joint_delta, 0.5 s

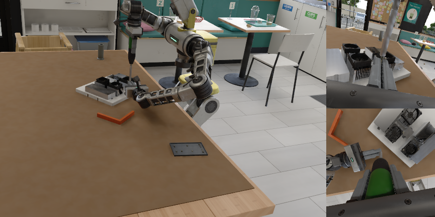R joints 115 -3 -84 75 -67 100 -99, 381 90 289, 1 0 -100, 0 -100 0, 37. L joints 62 63 -95 103 3 50 -124, 379 99 108, 0 -100 0, -100 0 0, 3. Torso joints 320. Base. Camera 946 1704 818, -39 -81 -44, -92 38 11

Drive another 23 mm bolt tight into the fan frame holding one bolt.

R492503491516496485507463 L501501500502500500501503 B500500500
